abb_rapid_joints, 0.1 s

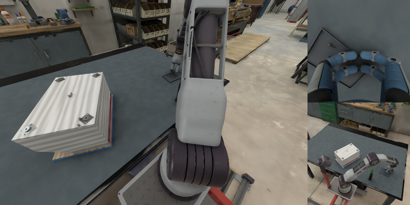R joints 48 41 83 7 55 5, 773 -460 5, 9 6 -99, 55 -84 0, 6, tips 18 -11 131, 18 11 131, -18 11 130, -18 -11 130. Torso joints 217. Base. Camera 311 138 431, 53 -45 -72, -65 -76 0
MoveAbsJ [47.8,40.9,83.3,7.5,55.2,4.6], vmax, fine, tool0;
g_MoveTo 6.2;
Set_thumb [18.4,-10.7,130.6];
Set_index [18.4,11.5,130.7];
Set_middle [-18.4,11.4,130.4];
Set_ring [-18.4,-10.9,130.3];
Set_torso [217.4];
Set_base [0.0,0.0,0.0];

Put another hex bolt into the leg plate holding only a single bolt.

MoveAbsJ [47.8,40.9,83.4,7.5,55.1,4.6], vmax, fine, tool0;
g_MoveTo 5.5;
Set_index [18.4,10.5,130.8];
Set_middle [-18.4,11.3,130.5];
Set_ring [-18.4,-10.8,130.3];
Set_base [0.0,0.1,0.0];
